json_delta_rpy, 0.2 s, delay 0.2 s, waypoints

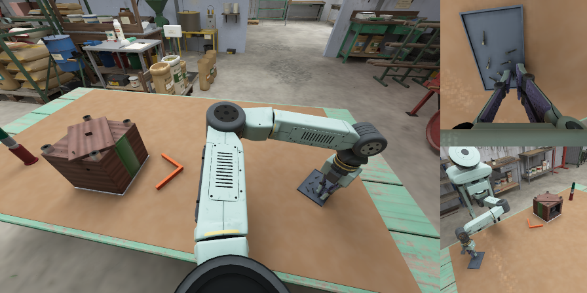R 621 -297 30, 0 0 -100, -70 -72 0, 10. Base. Head 10 43. Camera 238 14 554, 72 12 -68, 17 -99 0

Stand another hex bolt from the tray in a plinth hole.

{"arm": {"position": {"x": -3.5, "y": 2.5, "z": -3.0}, "rotation": {"roll": 0.0, "pitch": 0.0, "yaw": 5.0}}, "base": {"forward": -0.2, "left": 0.4, "turn_left": 0.0}, "head": {"pan": 0.9, "tilt": -0.3}}
